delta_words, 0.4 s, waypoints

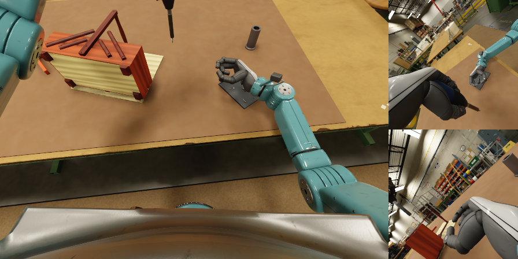R 68 403 428, -100 -4 -6, -6 2 100, 5, tips 18 32 107, 18 61 108, 6 44 74. L -52 189 445, 1 100 3, -94 2 -35, 26, tips 15 -17 124, 24 -59 125, 6 -58 126. Base. Camera 1276, 0 89 46, 100 0 0

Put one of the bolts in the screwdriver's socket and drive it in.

R right 29 down 4 away 2 tipnear 1 cw 6 tipright 16 close 1t500500500i500500500m500500500 L left 73 up 2 away 9 ccw 10 close 15t501485498i498509496m500511494 B500500500
